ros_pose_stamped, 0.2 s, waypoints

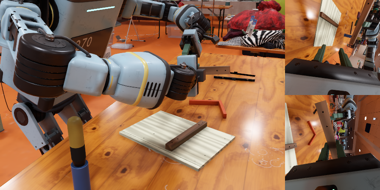R 490 -11 222, -2 99 -14, -12 14 98, 23. L 410 164 197, -2 -80 -59, -14 -59 80, 44. Base. Camera 681 -824 471, -39 84 -37, 91 41 -2
right_pose: {position: {x: 0.4905, y: -0.0109, z: 0.2220}, orientation: {x: -0.053, y: 0.754, z: 0.653, w: 0.032}}
right_gripper: {position: 0.0227}
left_pose: {position: {x: 0.4097, y: 0.1636, z: 0.1966}, orientation: {x: 0.890, y: -0.067, z: 0.025, w: 0.449}}
left_gripper: {position: 0.0436}
base: {forward: 0.0000, left: 0.0000, turn_left: 0.000}

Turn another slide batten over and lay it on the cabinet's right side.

right_pose: {position: {x: 0.5384, y: -0.0163, z: 0.2151}, orientation: {x: -0.112, y: 0.804, z: 0.580, w: 0.066}}
right_gripper: {position: 0.0014}
left_pose: {position: {x: 0.4099, y: 0.2094, z: 0.1820}, orientation: {x: 0.944, y: -0.098, z: 0.022, w: 0.315}}
